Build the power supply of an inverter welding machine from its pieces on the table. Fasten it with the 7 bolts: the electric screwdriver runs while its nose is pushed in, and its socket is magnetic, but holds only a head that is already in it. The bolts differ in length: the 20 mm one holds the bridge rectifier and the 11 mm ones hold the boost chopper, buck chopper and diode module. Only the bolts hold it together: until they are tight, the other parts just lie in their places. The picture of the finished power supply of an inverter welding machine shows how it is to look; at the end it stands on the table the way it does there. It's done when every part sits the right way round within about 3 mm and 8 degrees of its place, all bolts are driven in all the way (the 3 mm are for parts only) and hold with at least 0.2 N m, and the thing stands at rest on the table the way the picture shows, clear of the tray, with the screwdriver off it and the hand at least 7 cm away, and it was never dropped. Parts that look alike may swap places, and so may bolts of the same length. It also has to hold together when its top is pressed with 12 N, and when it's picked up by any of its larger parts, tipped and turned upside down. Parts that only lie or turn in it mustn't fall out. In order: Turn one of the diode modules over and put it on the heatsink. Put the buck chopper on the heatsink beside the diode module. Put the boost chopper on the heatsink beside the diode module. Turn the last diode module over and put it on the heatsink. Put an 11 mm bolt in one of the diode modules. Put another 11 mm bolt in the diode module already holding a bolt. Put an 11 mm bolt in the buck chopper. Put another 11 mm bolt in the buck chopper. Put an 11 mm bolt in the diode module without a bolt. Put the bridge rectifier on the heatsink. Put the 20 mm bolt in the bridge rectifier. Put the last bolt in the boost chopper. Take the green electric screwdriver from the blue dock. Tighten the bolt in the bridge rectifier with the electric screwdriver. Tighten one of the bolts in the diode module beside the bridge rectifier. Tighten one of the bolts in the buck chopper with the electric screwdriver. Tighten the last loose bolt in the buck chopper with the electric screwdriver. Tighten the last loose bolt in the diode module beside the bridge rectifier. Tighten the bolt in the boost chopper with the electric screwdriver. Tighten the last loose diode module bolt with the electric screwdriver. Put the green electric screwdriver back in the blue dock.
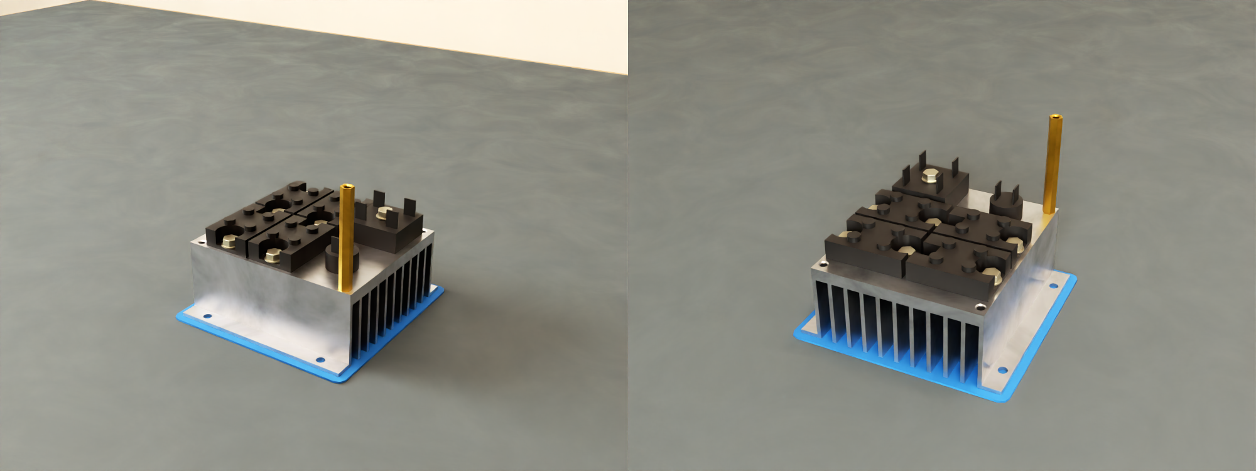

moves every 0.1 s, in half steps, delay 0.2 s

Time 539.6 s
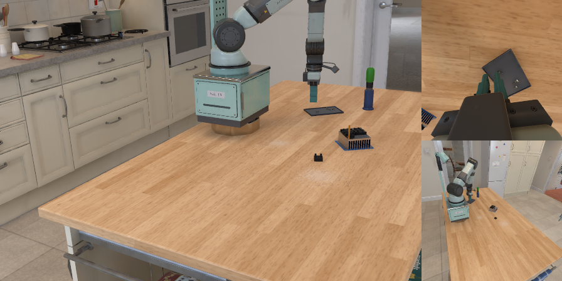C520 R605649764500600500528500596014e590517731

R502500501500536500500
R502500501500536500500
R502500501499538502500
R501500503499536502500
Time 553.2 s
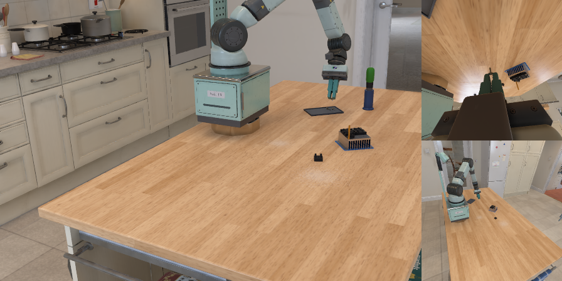C520 R615635721478580444593500464006e588518745

R498498407468478507500
R497500408468478505500
R498504414469478503500
R495510415469478503500
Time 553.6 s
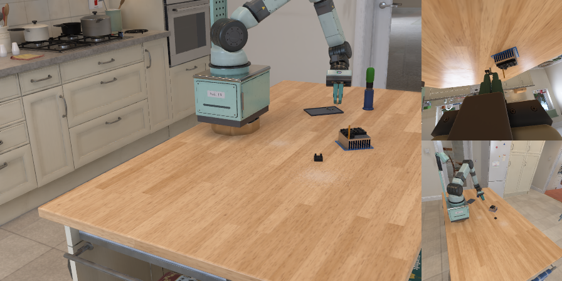C520 R616634701484564425598500479006e591524749

R494514416469478503500
R495520422470478501500
R492524429468478500500
R494528445472480498500
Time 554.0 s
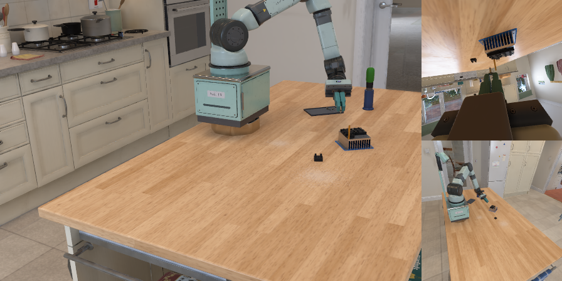C520 R615636683496545411600500495006e594536756

R496530463478482497500
R496524481484488499500
R497518493491492499500
R499510497
